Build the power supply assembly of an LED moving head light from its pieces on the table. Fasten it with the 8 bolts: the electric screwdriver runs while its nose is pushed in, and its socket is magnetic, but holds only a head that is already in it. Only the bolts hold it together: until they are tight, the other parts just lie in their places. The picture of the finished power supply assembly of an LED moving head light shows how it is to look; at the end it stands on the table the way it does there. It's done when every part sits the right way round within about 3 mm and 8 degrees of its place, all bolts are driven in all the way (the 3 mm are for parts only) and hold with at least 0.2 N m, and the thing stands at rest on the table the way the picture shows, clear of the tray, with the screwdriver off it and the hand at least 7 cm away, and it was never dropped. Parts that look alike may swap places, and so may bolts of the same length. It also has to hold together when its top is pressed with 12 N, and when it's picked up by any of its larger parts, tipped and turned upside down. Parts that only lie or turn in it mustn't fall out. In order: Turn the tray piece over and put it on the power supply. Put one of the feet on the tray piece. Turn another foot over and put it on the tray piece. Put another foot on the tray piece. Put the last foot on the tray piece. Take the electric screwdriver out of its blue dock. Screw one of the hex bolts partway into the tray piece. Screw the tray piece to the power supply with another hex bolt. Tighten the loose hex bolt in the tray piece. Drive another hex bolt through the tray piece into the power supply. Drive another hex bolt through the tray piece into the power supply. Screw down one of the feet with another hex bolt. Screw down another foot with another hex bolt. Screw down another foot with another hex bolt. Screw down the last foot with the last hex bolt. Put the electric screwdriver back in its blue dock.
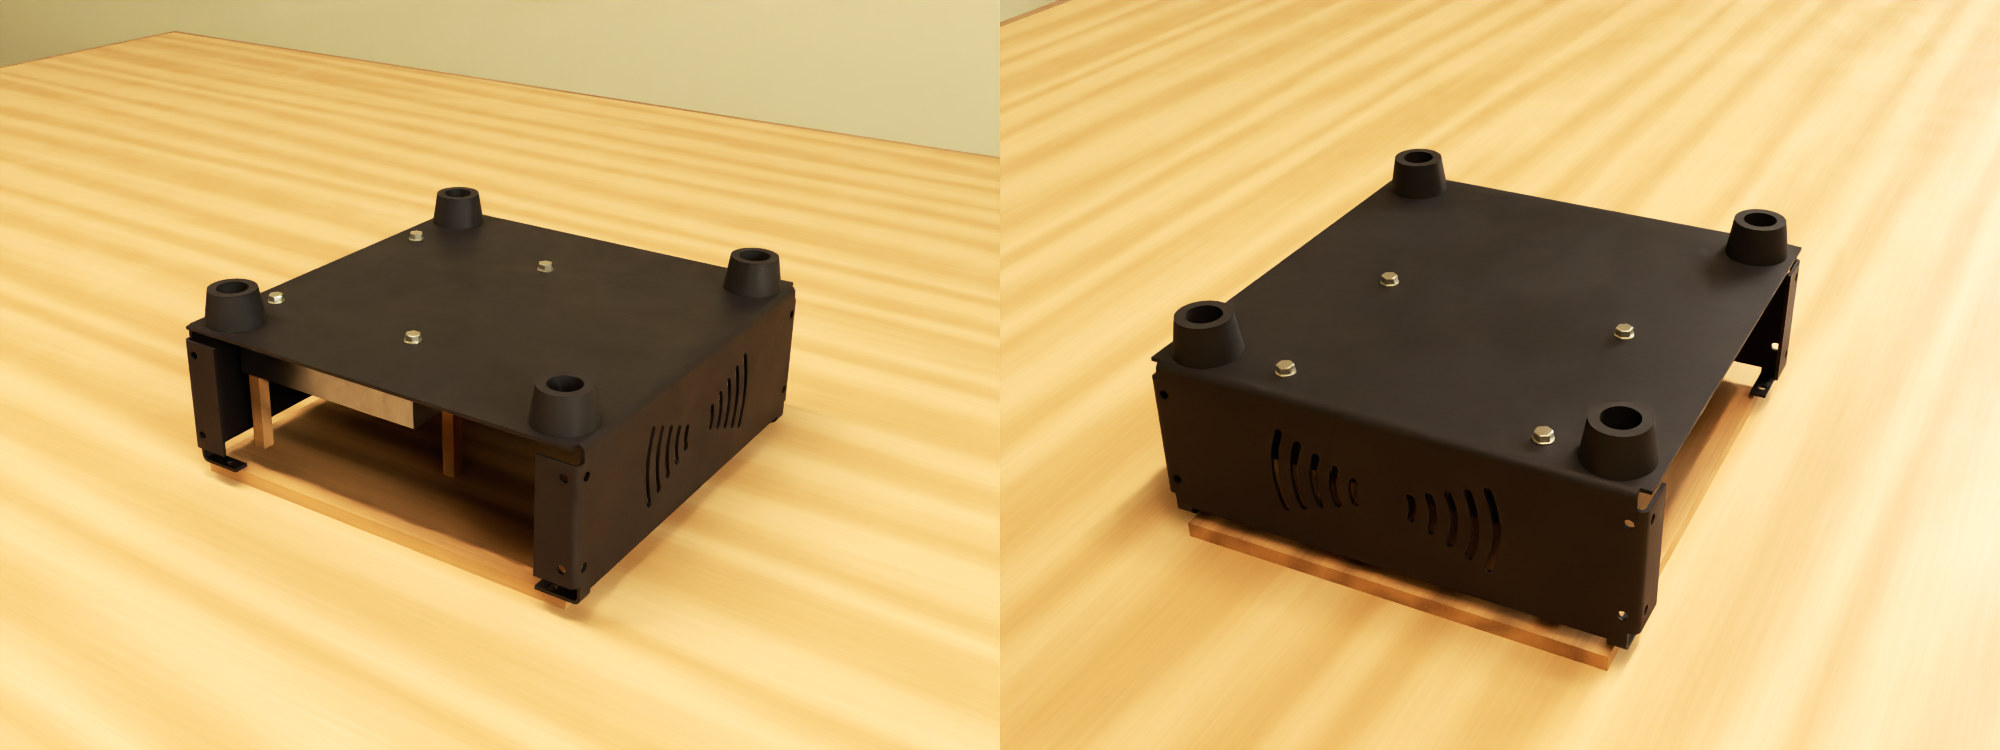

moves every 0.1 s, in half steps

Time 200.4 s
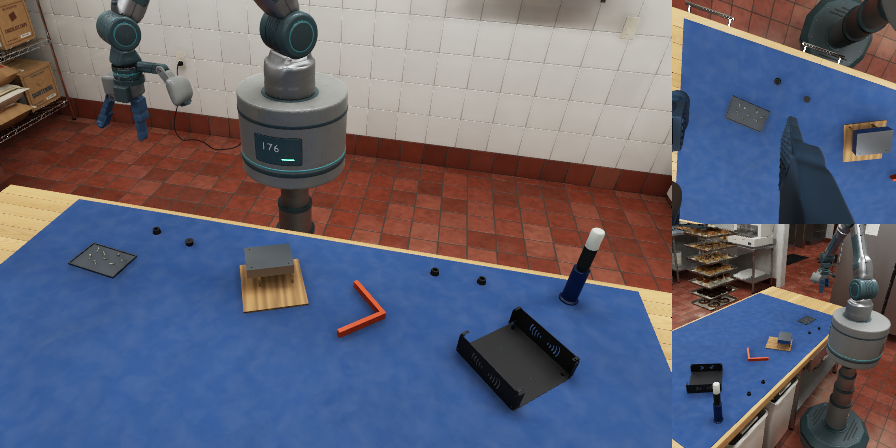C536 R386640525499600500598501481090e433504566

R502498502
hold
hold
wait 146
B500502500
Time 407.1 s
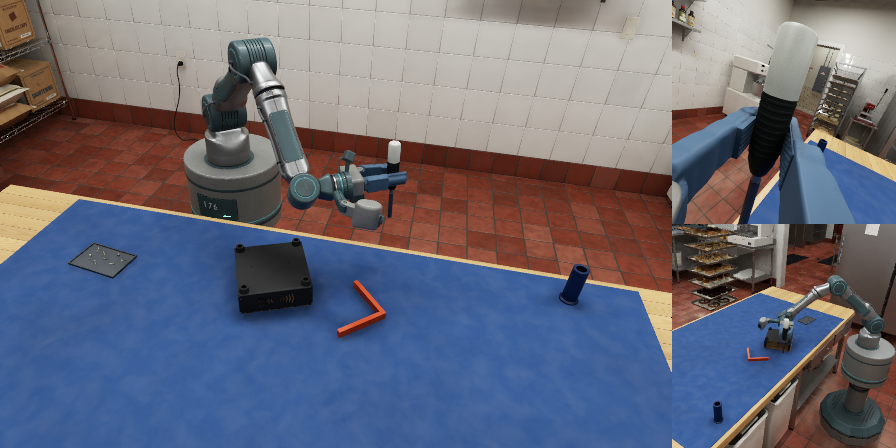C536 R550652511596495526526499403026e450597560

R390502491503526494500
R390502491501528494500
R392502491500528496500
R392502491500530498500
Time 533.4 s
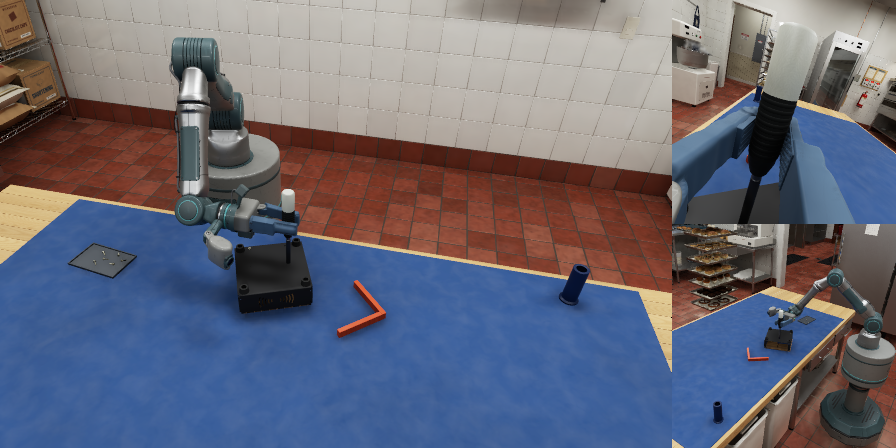C536 R488671478598502481481500402026e419597551

hold
hold
hold
hold
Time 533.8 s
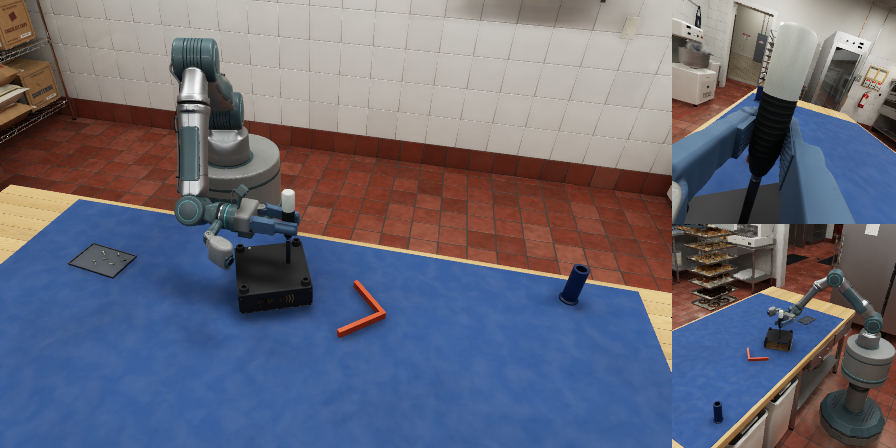C536 R488671478598502482482500402026e419598551

hold
R500502504498502500500
hold
R500504502
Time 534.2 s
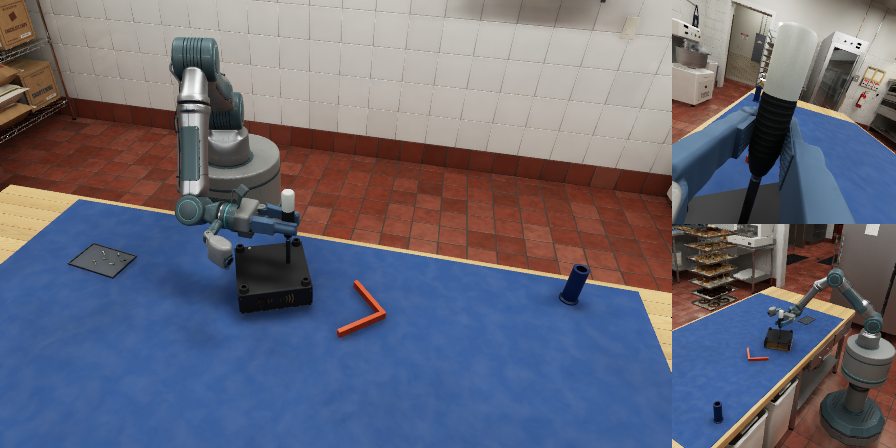C536 R488671478598502480480500402026e419597551

hold
hold
hold
hold
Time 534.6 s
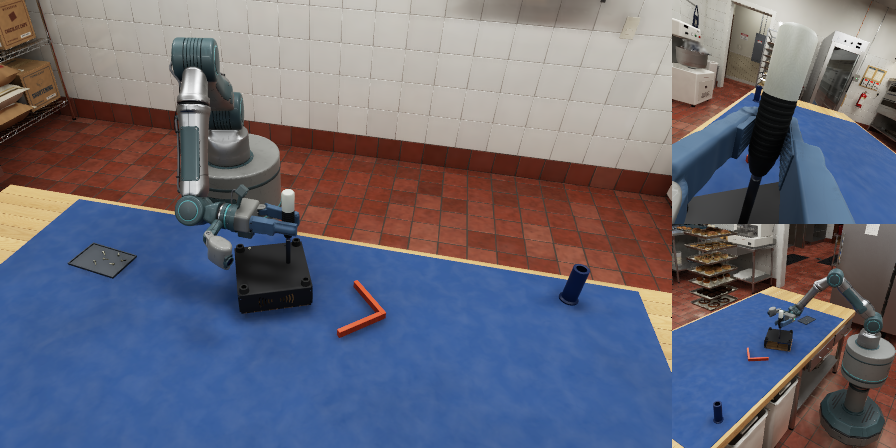C536 R488671478598502480480500402026e419597551

hold
hold
hold
hold
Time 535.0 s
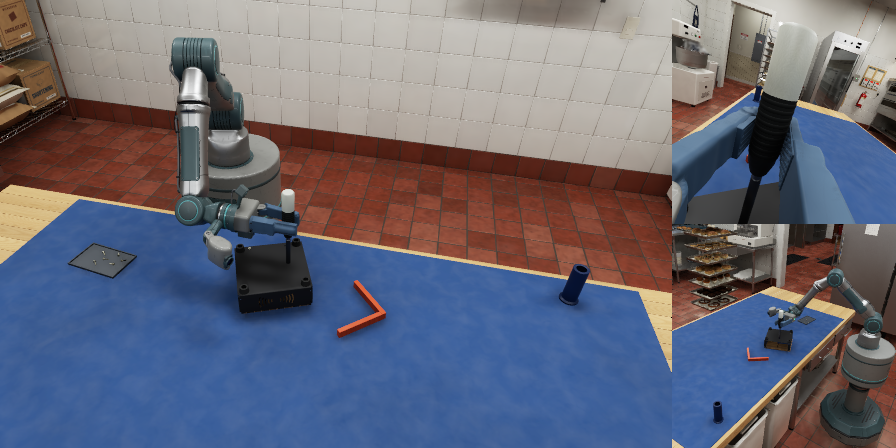C536 R488671478598502480480500402026e419597551

hold
hold
hold
hold
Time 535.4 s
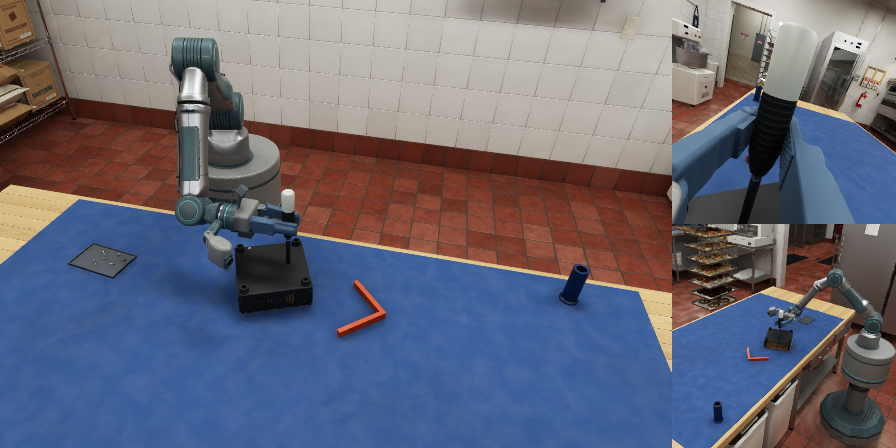C536 R488671478598502480480500402026e419597551

hold
R500502502
R500494502
R500486502
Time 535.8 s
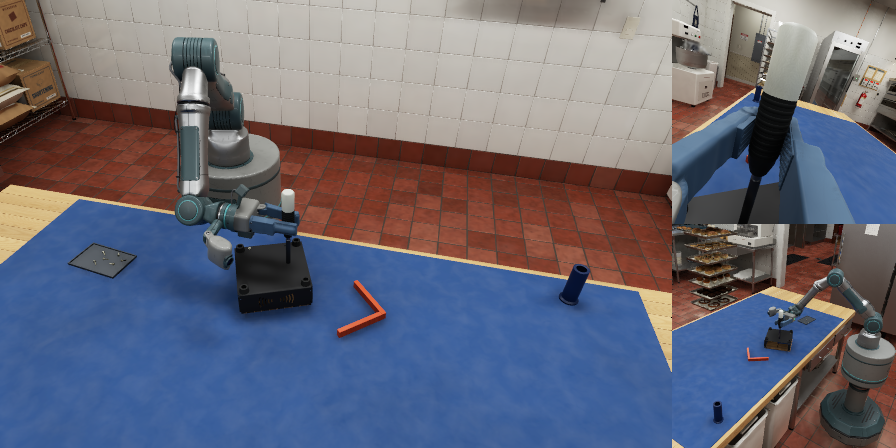C536 R488670478598502480480500402026e419597552

R500474504
R493458507
R470444519498498500500
R445446529500494500500
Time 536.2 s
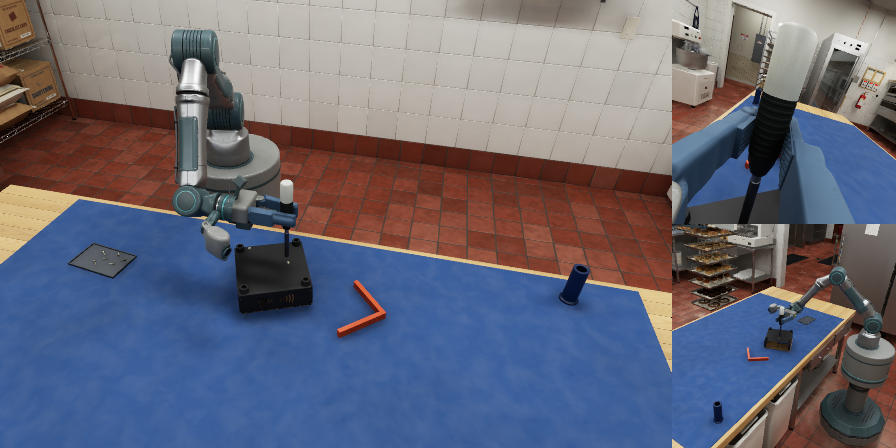C536 R486664479598502480480499402026e418592556

R426462533500492500500
R420486534500492500500
R422510532500492498500
R431528531500492498500
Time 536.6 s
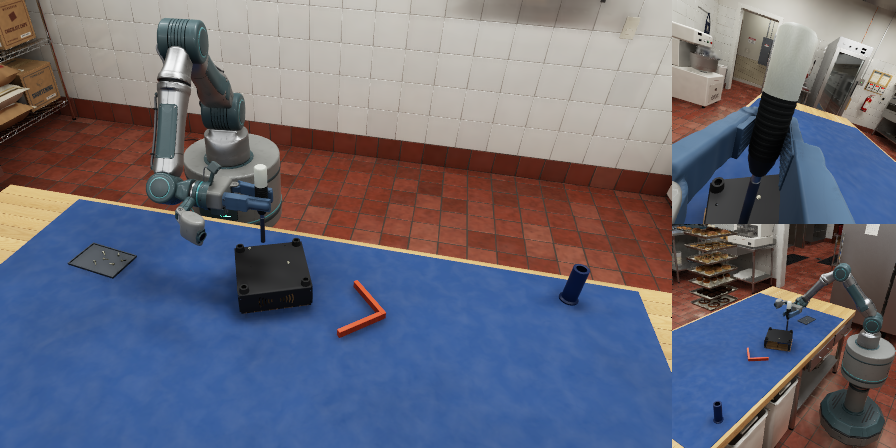C536 R472659485599502485485499401026e409589559

R449532525502494498500
R470526519502496500500
R487514511
R495504506500498500500
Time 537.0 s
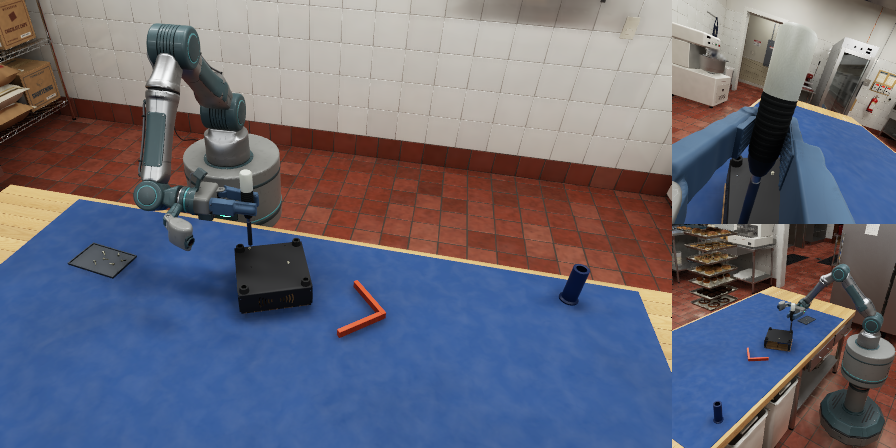C536 R462666490599501488488500401026e405592557

hold
hold
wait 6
R500500504
R498504504
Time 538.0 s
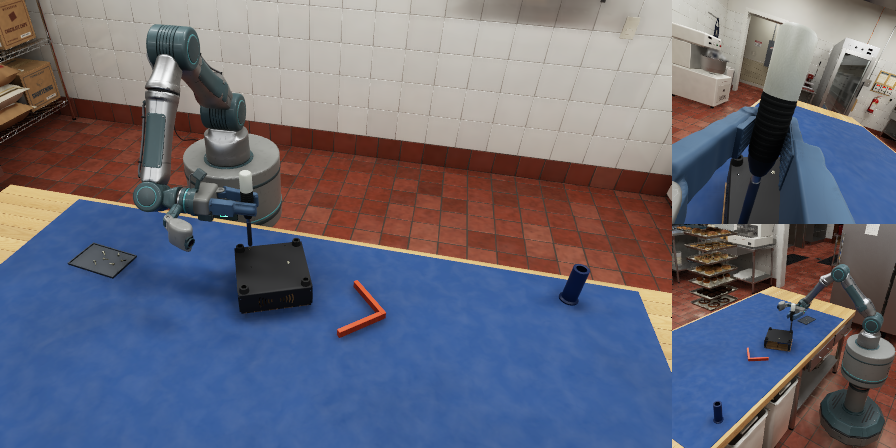C536 R462666490599501489489500401026e405592557

R496506504
R496506504
hold
R500500502
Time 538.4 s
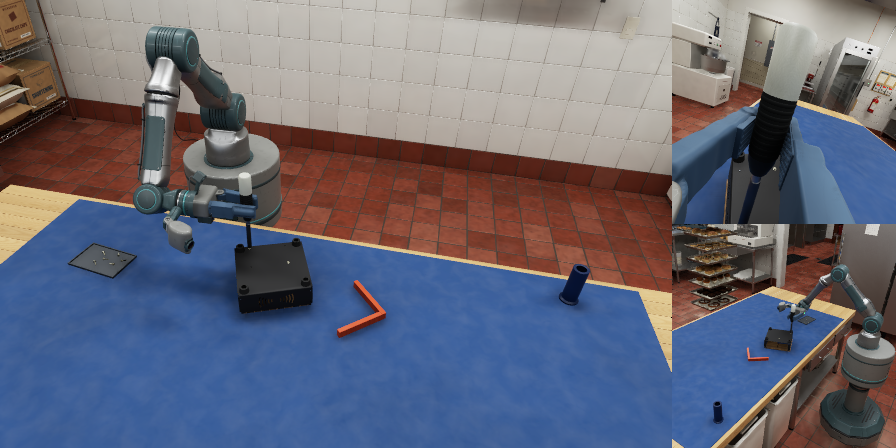C536 R462668490599501489489500401026e404593556

R500500502
R500500504
R500500504
hold
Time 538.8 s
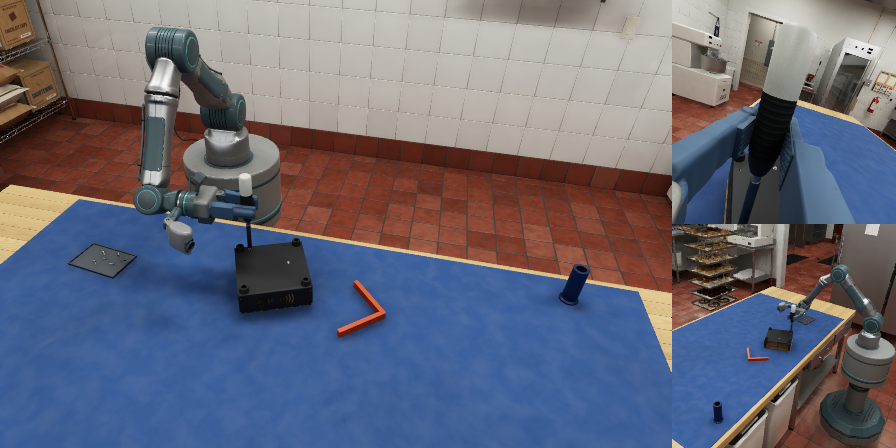C536 R462669490599501489489500401026e404593555

R500500502
R500496502
hold
hold
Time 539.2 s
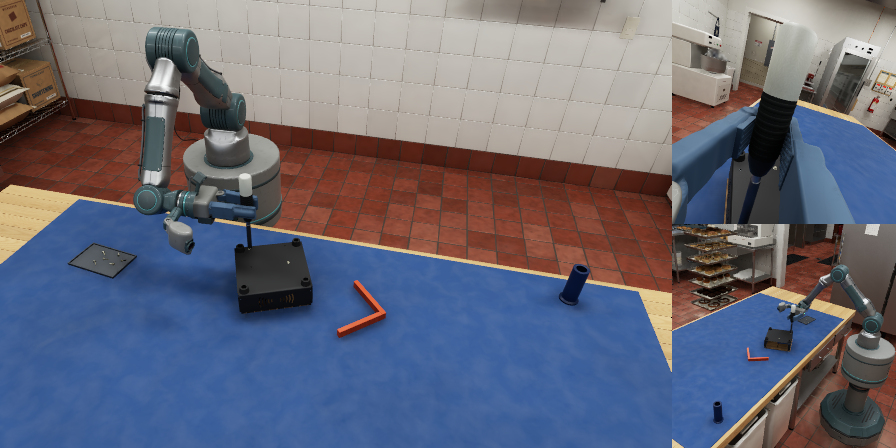C536 R462669490599501489489500401026e404593555

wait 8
R500500502
R500504502
R500506500
R500506500
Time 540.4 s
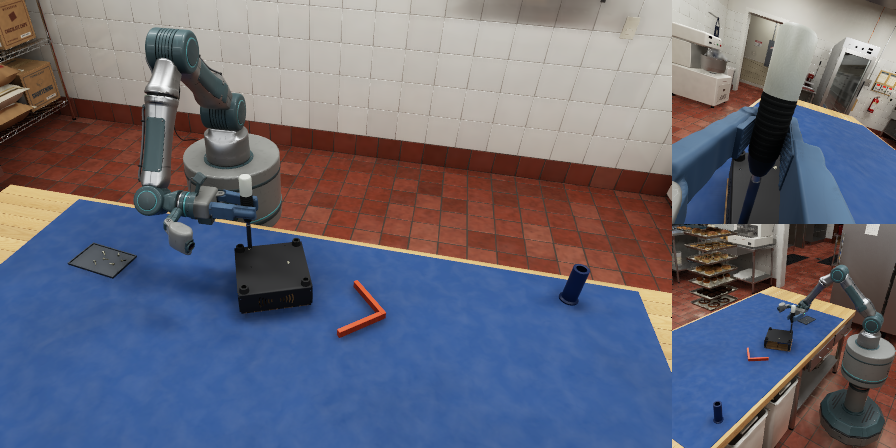C536 R462669490599501489489500401026e404594555

hold
R500504504
hold
R497502506
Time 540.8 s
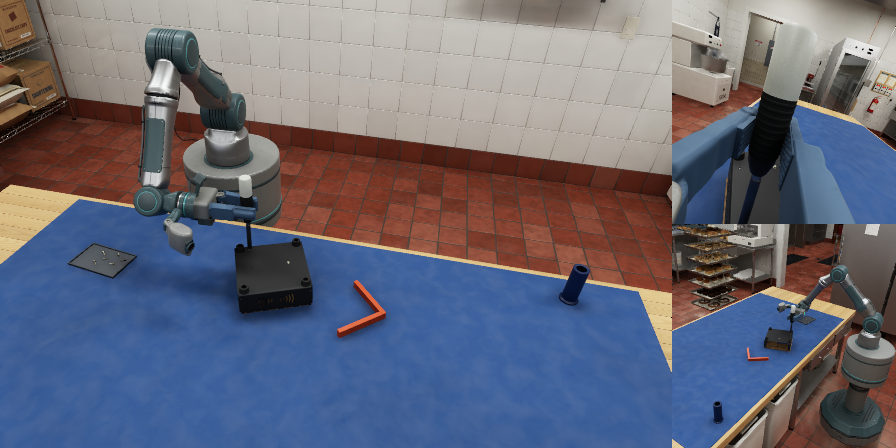C536 R462669490599501489489500401026e404594555

hold
hold
R500504502
hold
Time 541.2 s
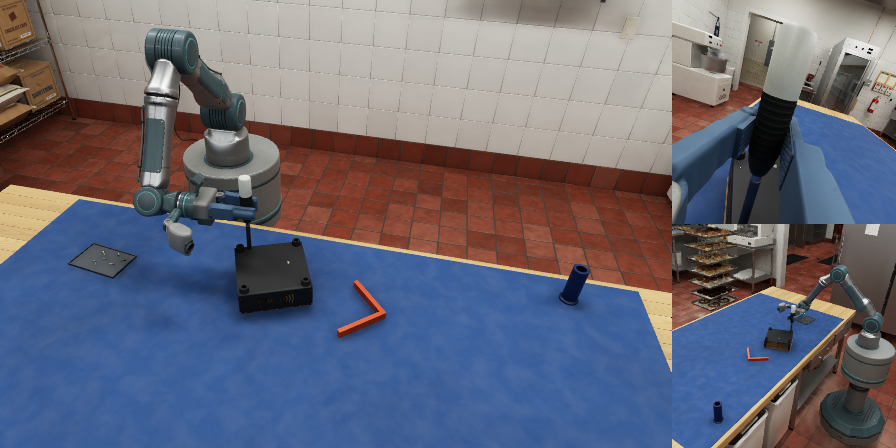C536 R461670490599501489489500401026e404594555

hold
R500500502
hold
R500500504
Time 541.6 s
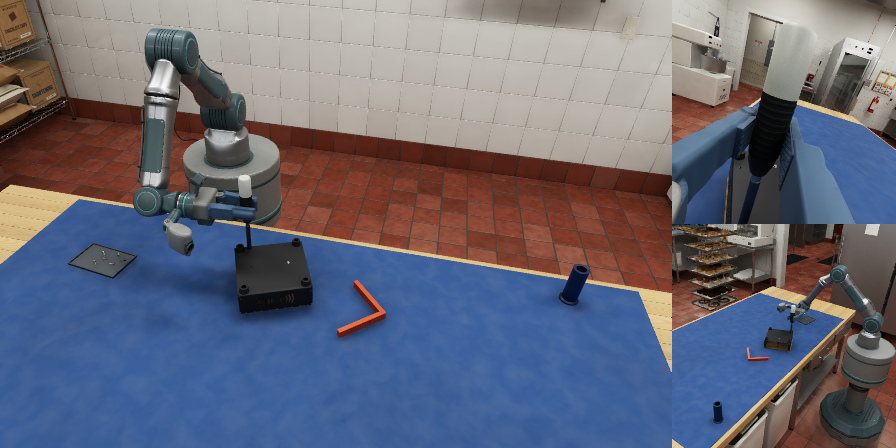C536 R461670490599501489489500401026e404594555

hold
hold
hold
hold
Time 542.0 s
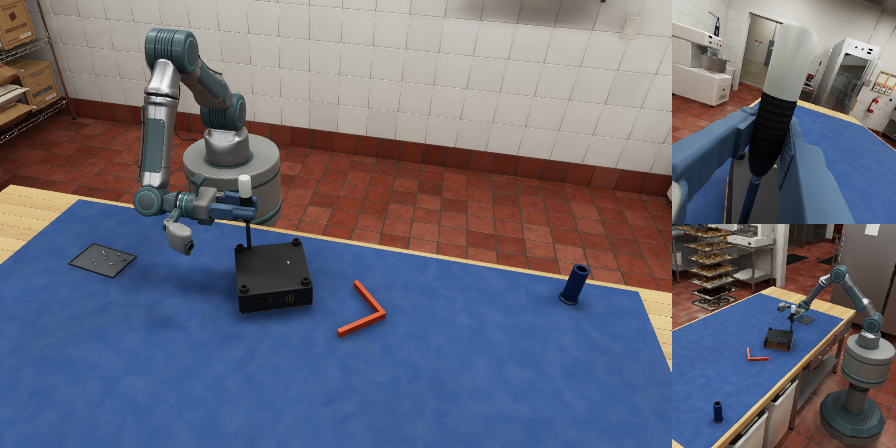C536 R461669490599501489489500401026e404594555

hold
hold
hold
R500504502
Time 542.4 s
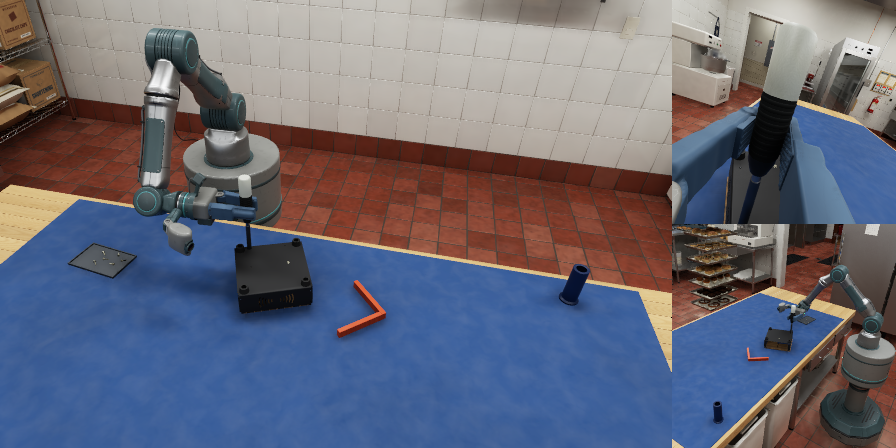C536 R461669490599501489489500401026e404594555

R500506502
R502508504
R502506504
hold
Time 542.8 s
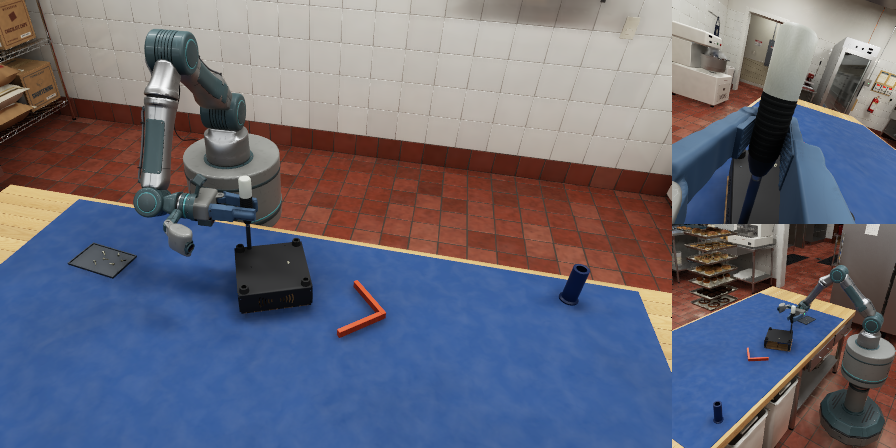C536 R462670490599501489489500401026e404594554

R500504502
hold
R502504502
hold
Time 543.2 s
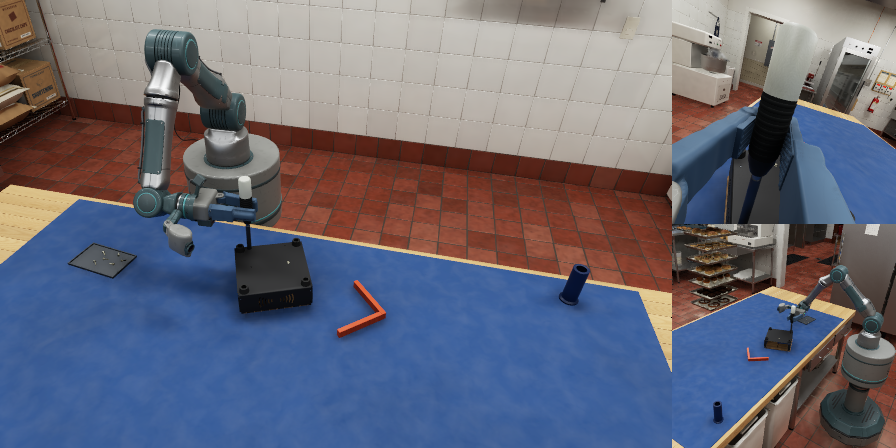C536 R461670490599501489489500401026e404594554

hold
hold
R502504502
hold
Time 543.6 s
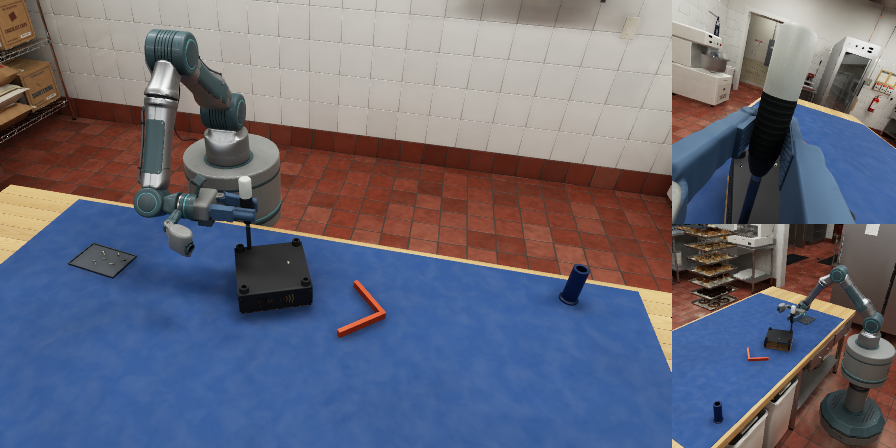C536 R462671490599502489489500401026e404594554

R500504504
R500504504
hold
hold
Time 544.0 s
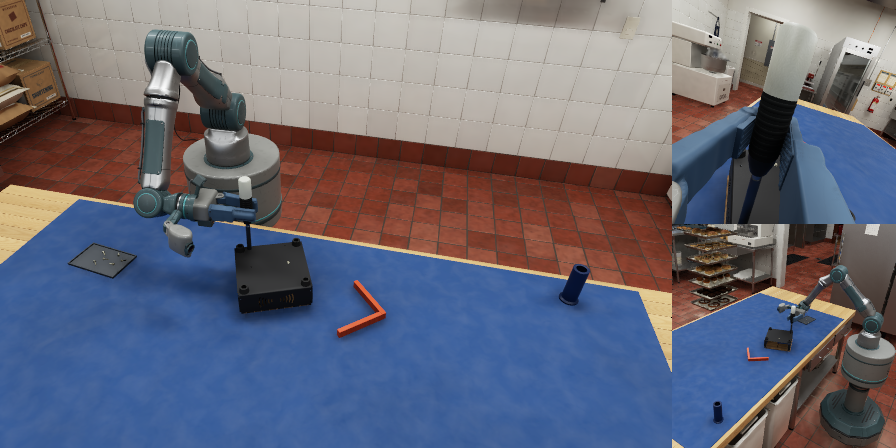C536 R461671490599501489489500401026e404594554

hold
R502504502
hold
R502504504
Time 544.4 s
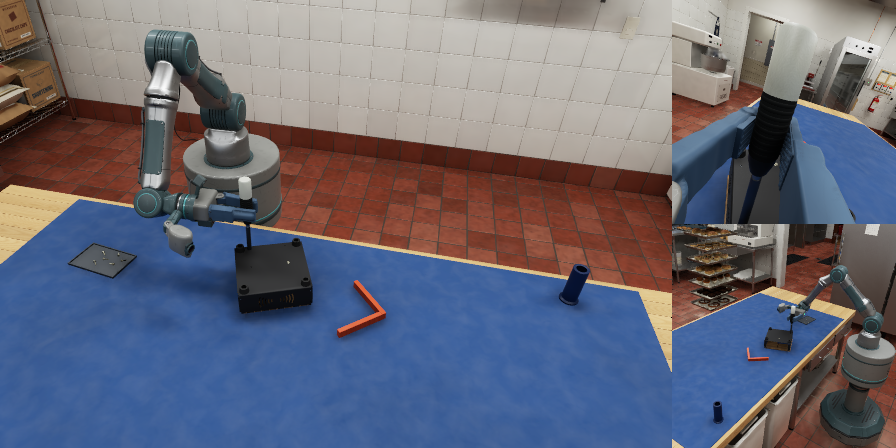C536 R462671490599501489489500401026e404595554

hold
hold
hold
hold
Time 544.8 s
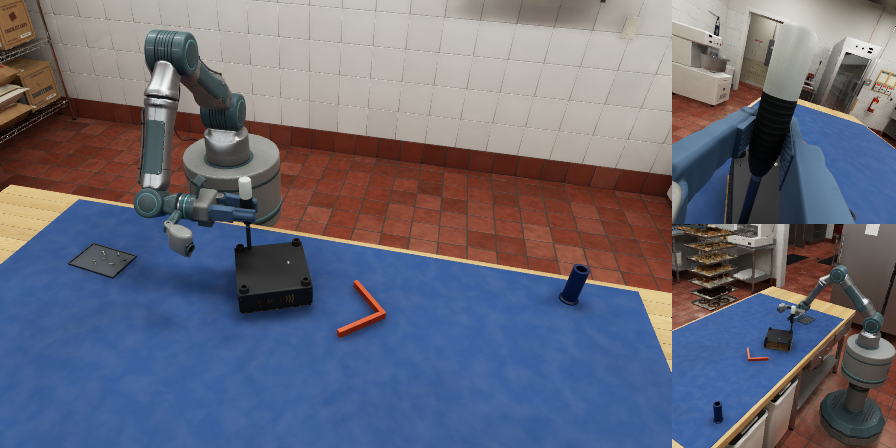C536 R462671490599501489489500401026e404594554

R502504502
hold
hold
hold
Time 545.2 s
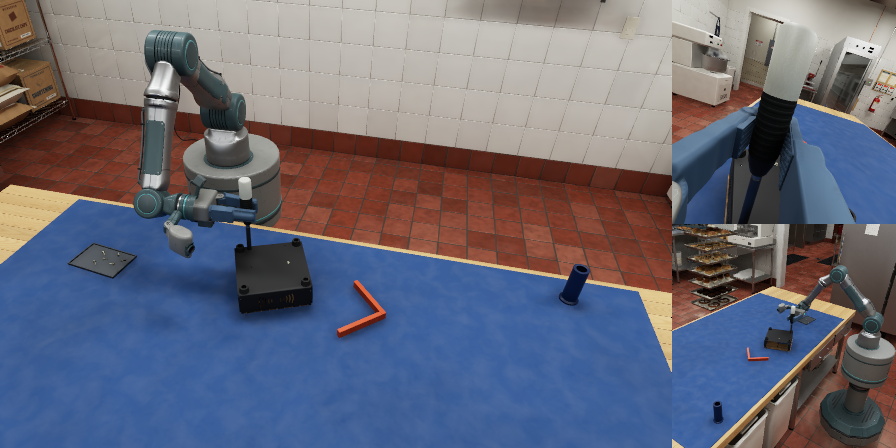C536 R462671490599501489489500401026e404595554

hold
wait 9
R502500504
R502492502
R502484502
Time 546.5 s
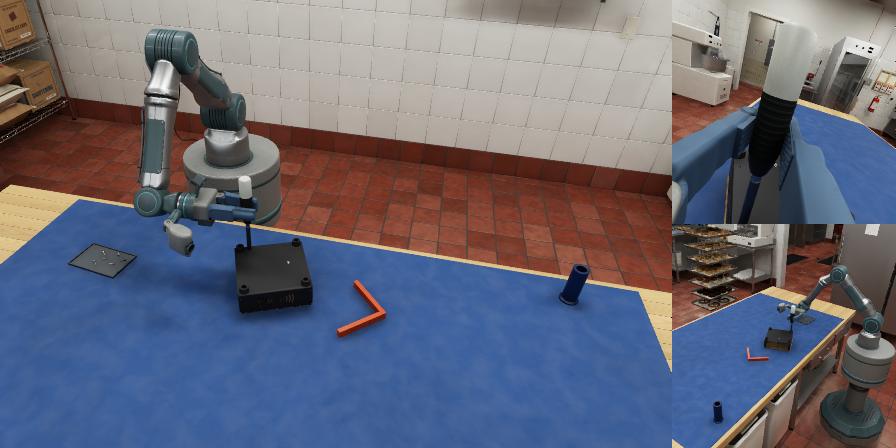C536 R462670490599502489489500401026e404594555

R502478504
R504468504
R506464503
R506470501
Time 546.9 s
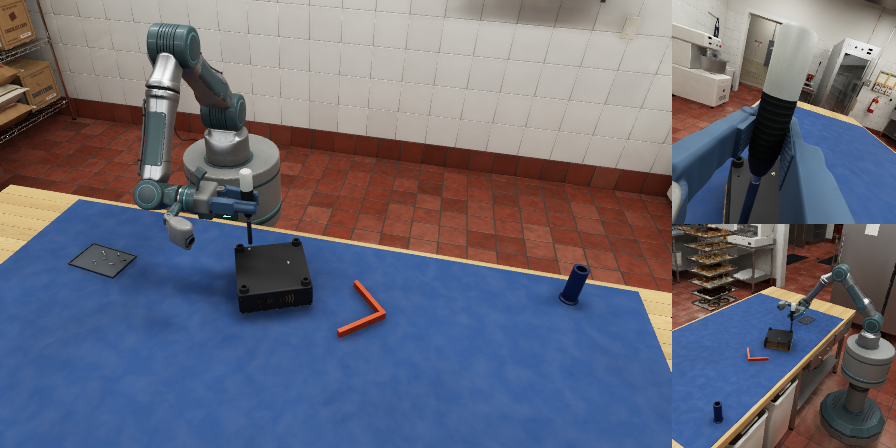C536 R463664490599501489489500401026e405591557

R502482502
hold
hold
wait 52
R498494502
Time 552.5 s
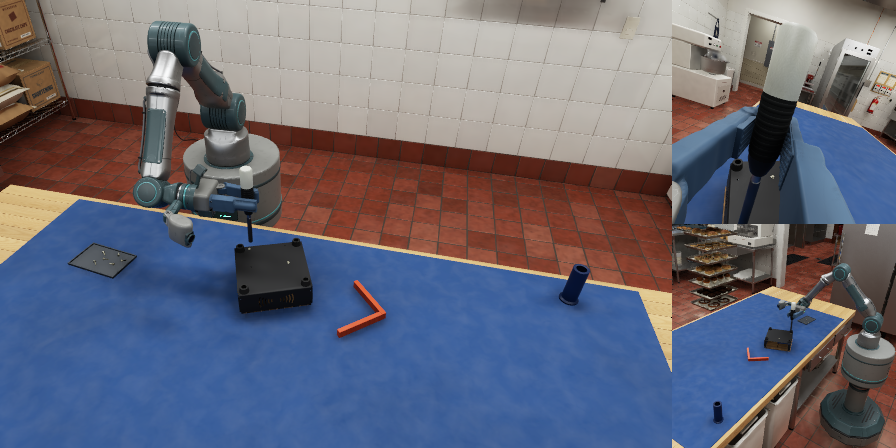C536 R463663490599501489489500401026e405590558

R488480501500502500500
R472466501500504500500
R444466500500506500500
R416476498500510500500
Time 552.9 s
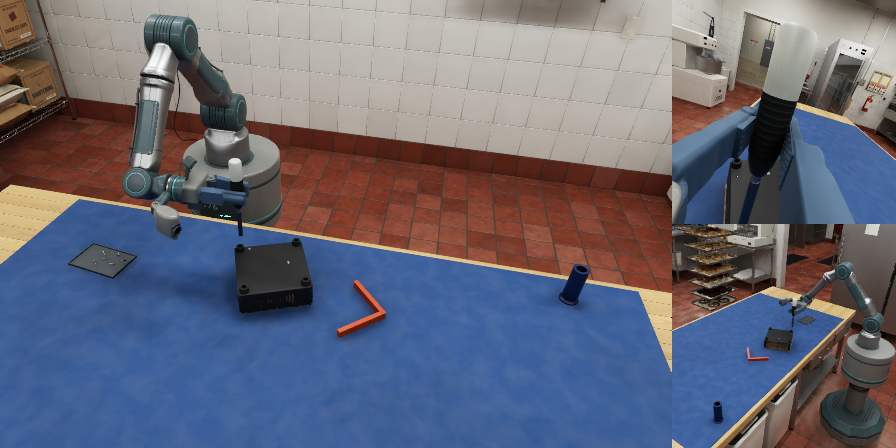C536 R454658490599501485485500401026e402587562

R402486494500512500500
R400492494500512500500
R400496494500512500500
R400498494500514502500
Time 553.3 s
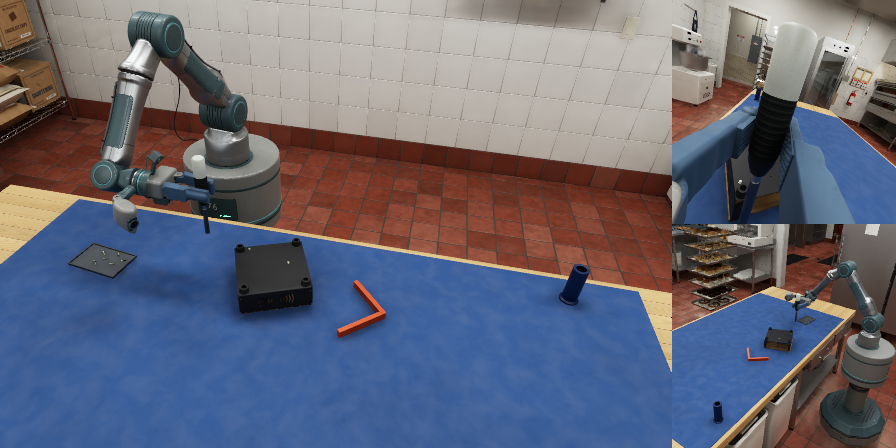C536 R433657488597502476476500403026e392587565

R398498494500514502500
R398498492500514502500
R396498492500514500500
R398496492500512500500
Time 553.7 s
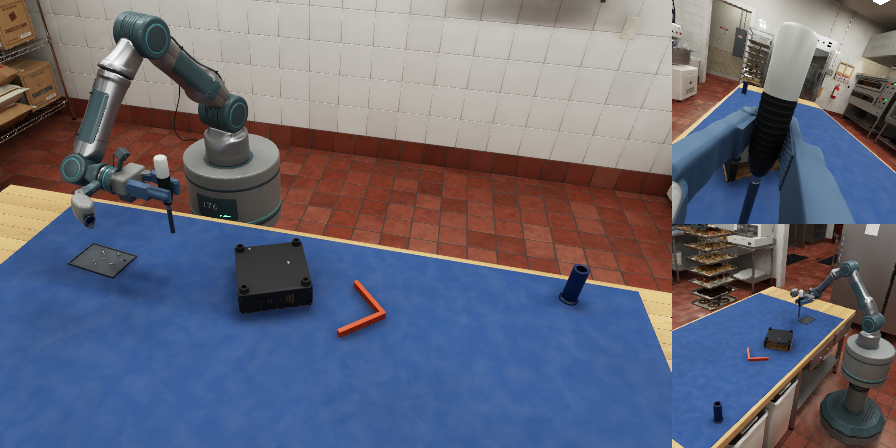C536 R413657487594502467467500406026e382588568

R398496492500512502500
R400496492502514502500
R400496492502514500500
R399498490500514502500
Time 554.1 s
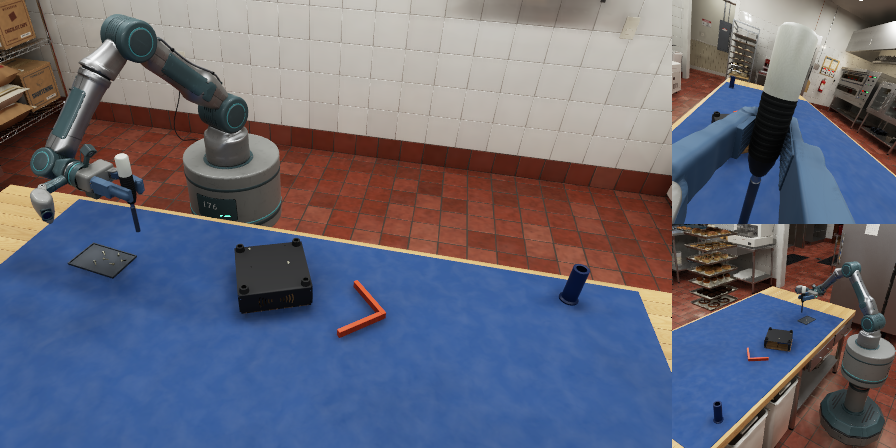C536 R388657485590503457457500410026e372591570

R399508488500514502500
R404518490502514502500
R420542492502512500500
R438564494500510500500
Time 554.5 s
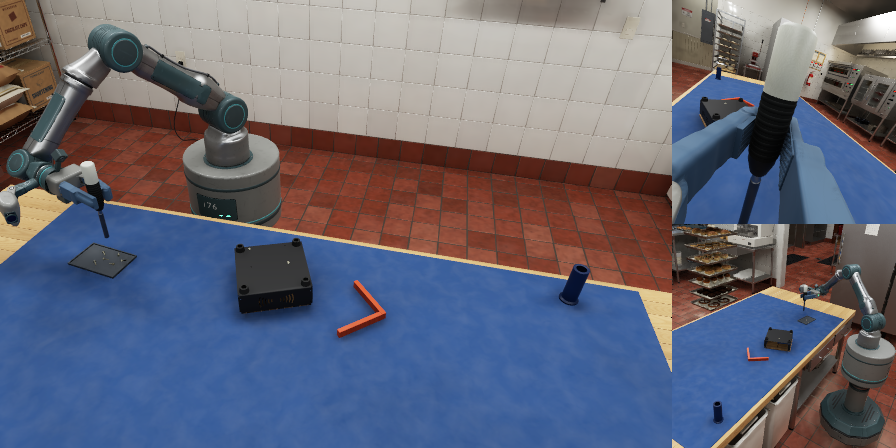C536 R368664483586505450450500414026e362598570

R464582496500506500500
R484586500
R498572502
R502552500
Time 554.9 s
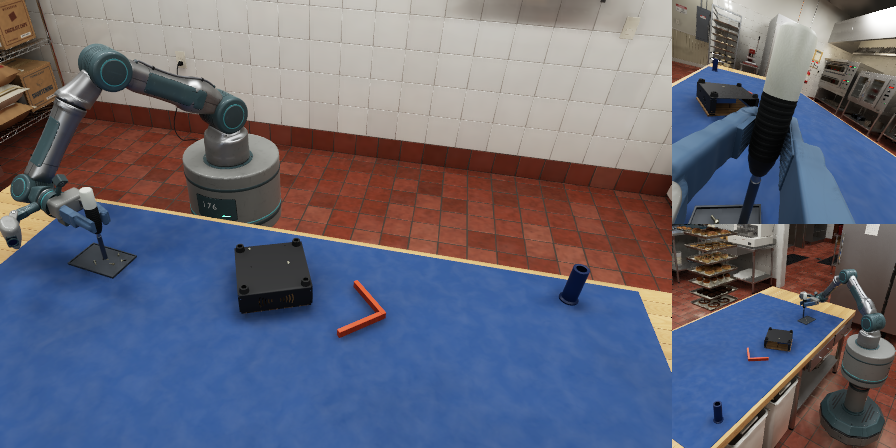C536 R364681483585504448448500415026e355609565

R504526500
hold
hold
hold
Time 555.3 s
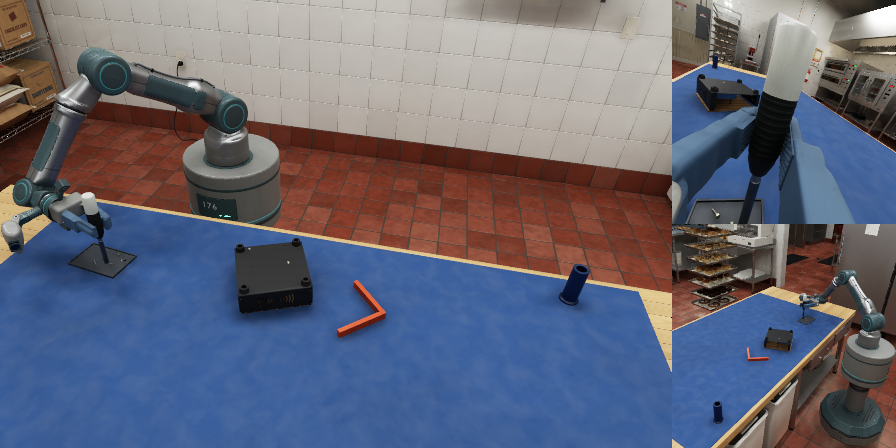C536 R365683483585505448448500415026e354611564

hold
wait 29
R504498504
R509500509
R511502511
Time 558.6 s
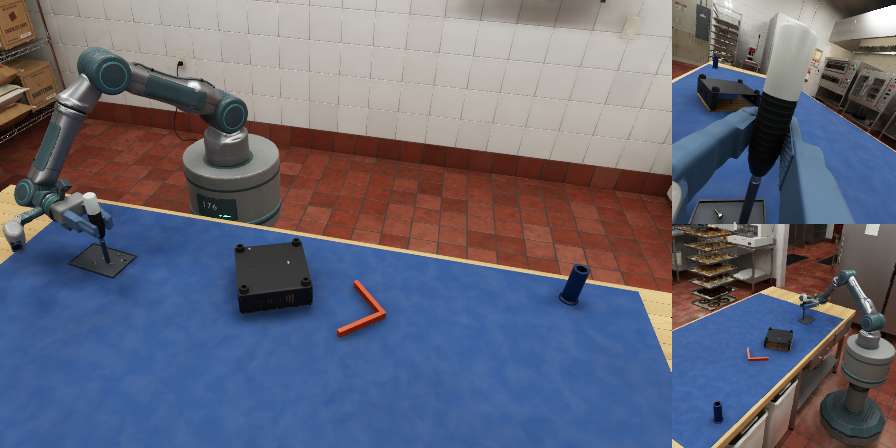C536 R366684484585505448448500415026e354611564

R513504513
R511504511
R507500507
hold
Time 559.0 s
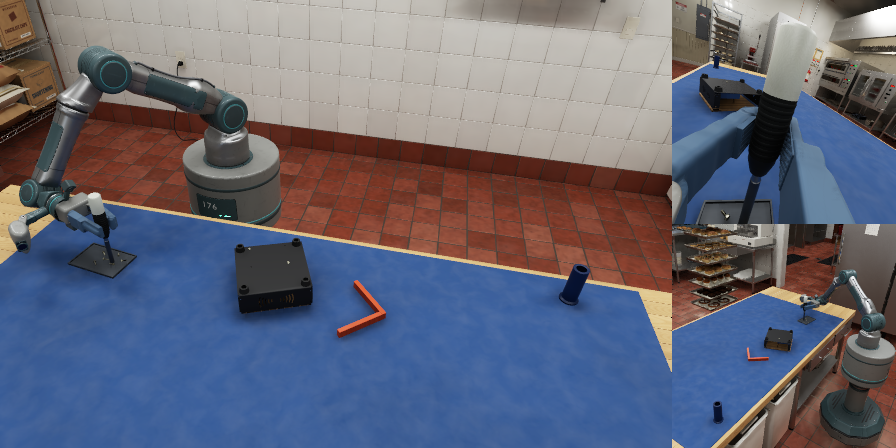C536 R367685485585505448448500415026e354610565

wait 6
R504496500
R504498500
R504500500
R504500500
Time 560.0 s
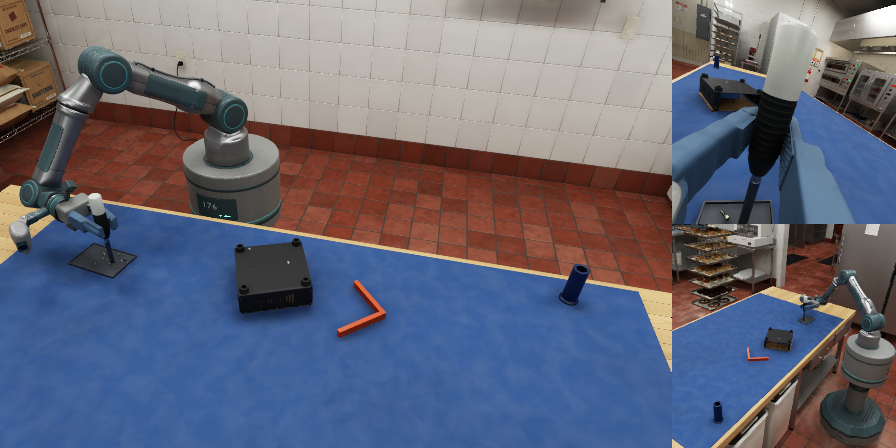C536 R367685485585505448448500415026e354611564

R504500500
R504500500
R504500500
R504500500
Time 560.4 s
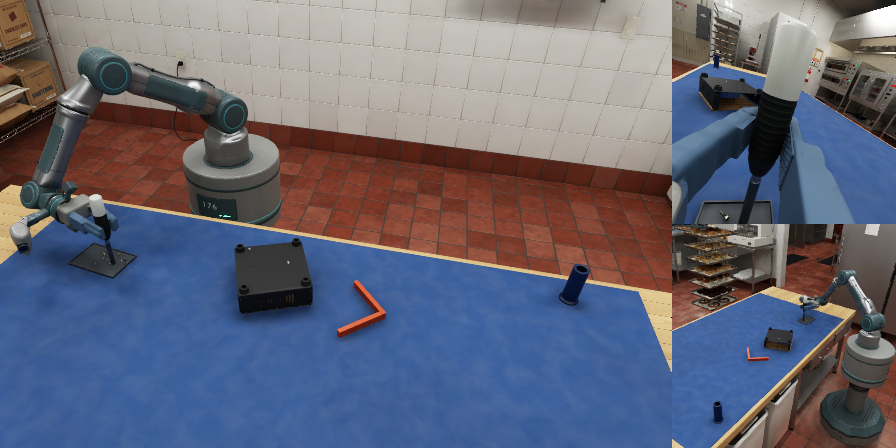C536 R368686485585505448448500415026e355611564

R504500502
R502496502
hold
hold
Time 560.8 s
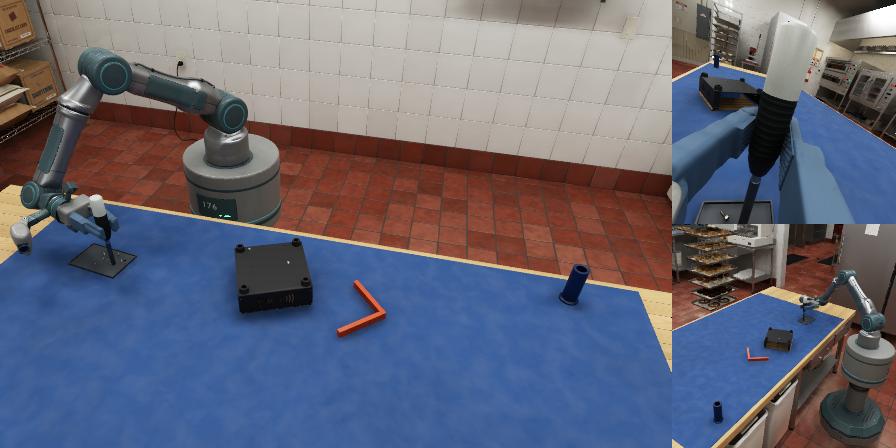C536 R368686485585505448448500415026e355611564

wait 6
R500498502
R493500505
R487500509
R479500512500502502500
